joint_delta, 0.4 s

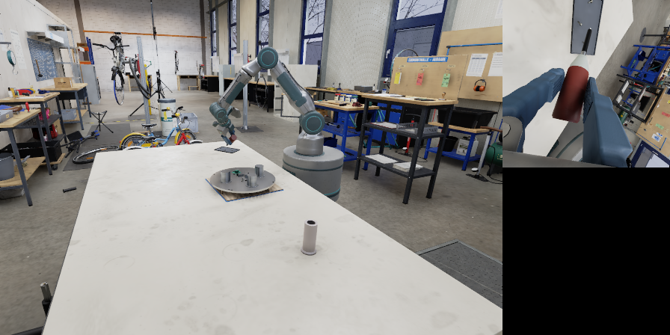R joints 24 32 110 -42 67 -116, 373 -318 123, -51 -45 -73, -67 -32 67, 37. Torso joints 87. Base. Camera 941 1300 530, -37 -87 -33, -92 39 1

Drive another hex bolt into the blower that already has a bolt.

R441473502573532425491 B500500500
